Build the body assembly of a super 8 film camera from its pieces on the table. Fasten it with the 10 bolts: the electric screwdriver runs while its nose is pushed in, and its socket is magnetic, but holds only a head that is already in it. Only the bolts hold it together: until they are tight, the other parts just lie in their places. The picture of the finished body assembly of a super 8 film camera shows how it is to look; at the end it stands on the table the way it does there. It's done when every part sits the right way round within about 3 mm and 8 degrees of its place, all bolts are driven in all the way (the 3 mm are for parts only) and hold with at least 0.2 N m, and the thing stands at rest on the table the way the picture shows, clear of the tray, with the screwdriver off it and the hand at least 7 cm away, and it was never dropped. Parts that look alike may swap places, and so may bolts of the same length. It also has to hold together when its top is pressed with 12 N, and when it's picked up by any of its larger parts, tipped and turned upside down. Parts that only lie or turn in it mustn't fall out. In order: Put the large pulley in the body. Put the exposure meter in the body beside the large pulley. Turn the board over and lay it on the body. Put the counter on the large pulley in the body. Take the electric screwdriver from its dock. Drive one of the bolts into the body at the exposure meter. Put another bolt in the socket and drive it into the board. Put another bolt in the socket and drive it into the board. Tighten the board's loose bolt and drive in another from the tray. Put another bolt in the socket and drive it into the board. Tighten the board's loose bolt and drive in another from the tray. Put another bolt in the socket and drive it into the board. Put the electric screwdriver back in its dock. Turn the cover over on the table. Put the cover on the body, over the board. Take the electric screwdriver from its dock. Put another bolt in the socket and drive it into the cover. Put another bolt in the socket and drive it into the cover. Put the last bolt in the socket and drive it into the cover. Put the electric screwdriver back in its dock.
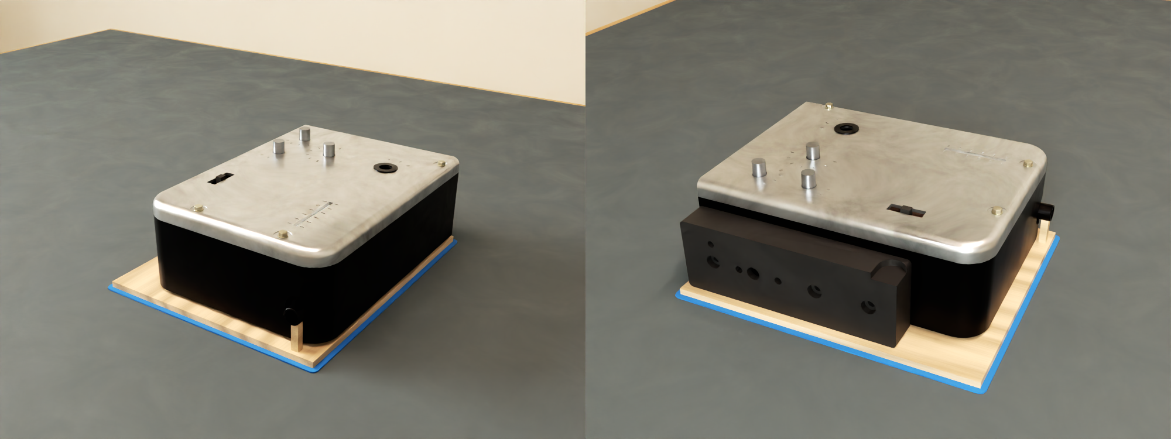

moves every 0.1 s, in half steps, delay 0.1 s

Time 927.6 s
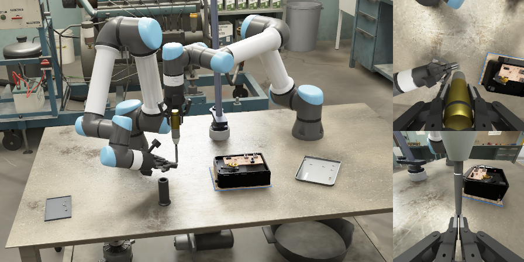C525 R472743686582539543546501411013 L475696688499600500596501527037

hold
hold
hold
hold
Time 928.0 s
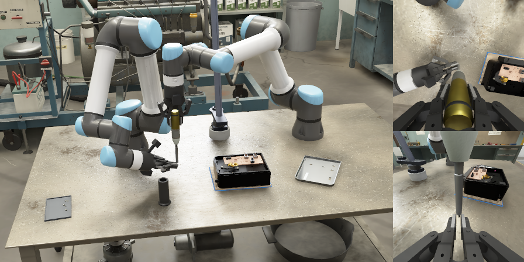C525 R472743686582539543546501411008 L475696688499600500596501527037

hold
hold
hold
hold
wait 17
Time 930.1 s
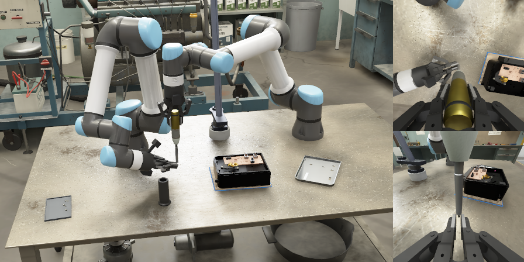C525 R472743686582539543546501411008 L475696688499600500596501527037

hold
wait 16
L500488500
L500472500
R494498498 L510462503
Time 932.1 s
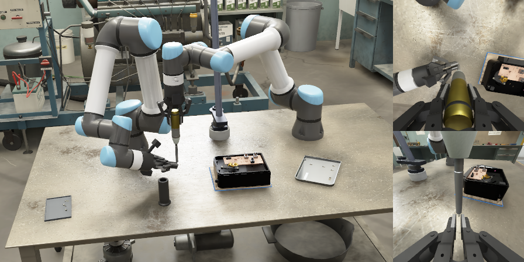C525 R472743686582539543546501411008 L475694688499600499596501527037

R483494492 L532460507
R470490487 L557468511
R457486480 L577484514
R454480477 L588494517
